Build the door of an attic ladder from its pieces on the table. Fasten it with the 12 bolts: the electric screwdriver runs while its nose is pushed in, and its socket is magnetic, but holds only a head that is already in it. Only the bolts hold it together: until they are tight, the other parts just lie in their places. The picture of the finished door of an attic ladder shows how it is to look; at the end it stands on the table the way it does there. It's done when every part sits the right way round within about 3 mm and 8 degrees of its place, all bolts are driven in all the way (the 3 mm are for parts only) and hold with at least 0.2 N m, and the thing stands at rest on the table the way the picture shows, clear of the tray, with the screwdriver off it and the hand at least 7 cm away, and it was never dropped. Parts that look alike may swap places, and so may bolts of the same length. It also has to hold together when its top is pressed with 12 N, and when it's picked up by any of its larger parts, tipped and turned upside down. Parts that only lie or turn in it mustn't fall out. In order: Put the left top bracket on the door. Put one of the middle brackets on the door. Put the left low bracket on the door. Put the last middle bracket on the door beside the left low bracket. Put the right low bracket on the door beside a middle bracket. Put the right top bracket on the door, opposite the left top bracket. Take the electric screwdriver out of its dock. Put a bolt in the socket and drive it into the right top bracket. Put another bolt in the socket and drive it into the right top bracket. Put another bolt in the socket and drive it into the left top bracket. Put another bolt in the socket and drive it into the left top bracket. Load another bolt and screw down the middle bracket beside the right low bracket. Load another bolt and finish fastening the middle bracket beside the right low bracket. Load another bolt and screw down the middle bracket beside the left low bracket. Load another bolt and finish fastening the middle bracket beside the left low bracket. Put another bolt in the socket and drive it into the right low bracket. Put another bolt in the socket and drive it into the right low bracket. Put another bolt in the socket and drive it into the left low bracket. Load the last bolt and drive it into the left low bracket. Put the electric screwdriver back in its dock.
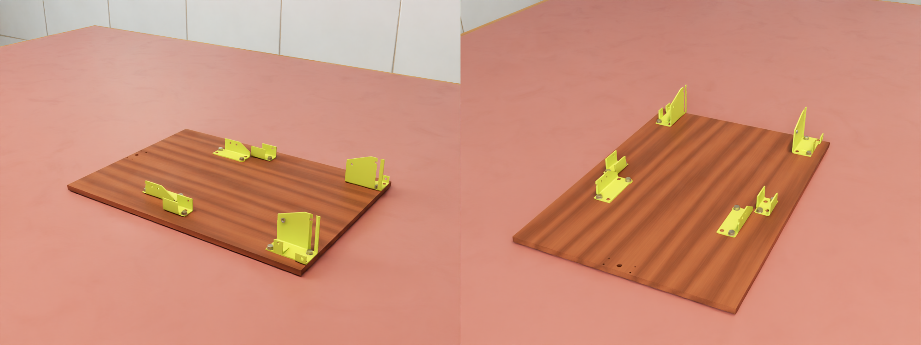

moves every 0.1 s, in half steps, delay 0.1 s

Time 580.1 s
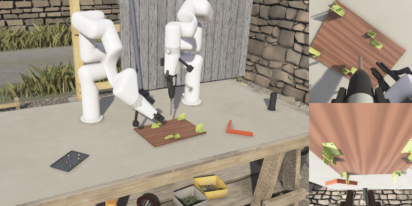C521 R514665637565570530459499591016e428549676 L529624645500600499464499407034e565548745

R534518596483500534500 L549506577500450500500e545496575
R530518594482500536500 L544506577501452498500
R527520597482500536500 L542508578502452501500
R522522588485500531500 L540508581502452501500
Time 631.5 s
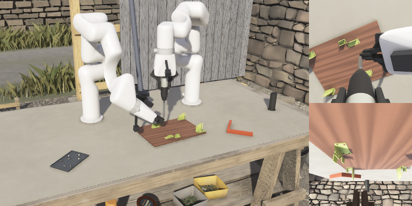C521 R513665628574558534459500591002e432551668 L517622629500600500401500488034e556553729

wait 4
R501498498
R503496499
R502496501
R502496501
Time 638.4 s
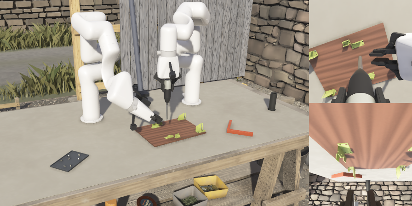C521 R510663627573561532461498592016e429550671 L524626628499600500402499479034e558552730

R504518539495528538500 L563538489500472500500
R503520545494534545500 L550540491500478500500
R503520548493536546500 L538538493500484500500
R503520540490536543500 L523534496500490500500
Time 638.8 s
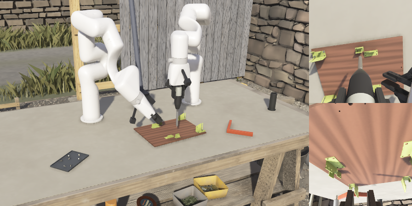C521 R511667635558580517481493598016e426548680 L536634626499600500408499462034e559553728

R505524541489534537500 L512528500
R504532534489530533500 L504520500
R503538527492522523500 L500508500
R503542520493514512500 L500504500
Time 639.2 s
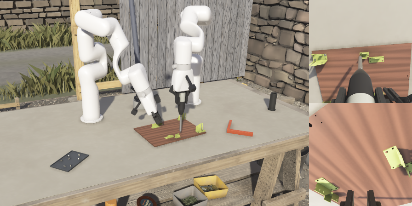C521 R512672642537593500505498600016e429549681 L538640626499600500409499459034e559553728

R500536509497508505500
R501528503
R504512497
R497508501
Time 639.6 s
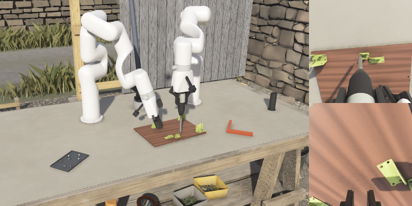C521 R512679644534594497510500600016e435550678 L538640626499600500409499459034e559553728

hold
hold
hold
hold
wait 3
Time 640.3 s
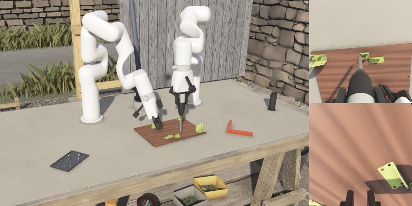C521 R512679644534594497510500600016e435550678 L538640626499600500409499459034e559553728

hold
hold
hold
hold
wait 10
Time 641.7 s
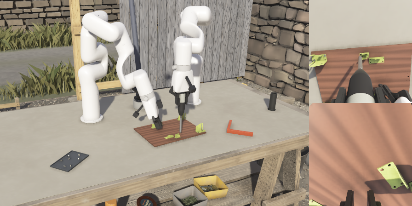C521 R512679644534594497510500600016e435550678 L538640626499600500409499459034e559553728

hold
hold
hold
hold
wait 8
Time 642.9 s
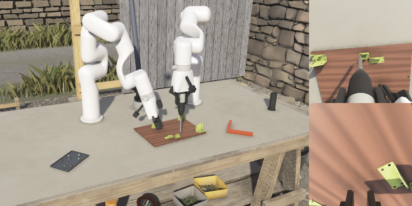C521 R512679644534594497510500600016e435550678 L538640626499600500409499459034e559553728

hold
hold
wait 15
R500504500 L500502500
R498510499 L500508500
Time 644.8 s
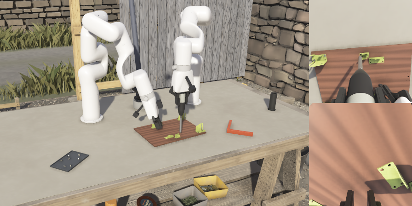C521 R512680644534594497510500600016e435550678 L538640626499600500409499459034e559553728

R497514501 L499516502
R500512500 L499518502
R502510501 L499516502
R500506500 L498510499
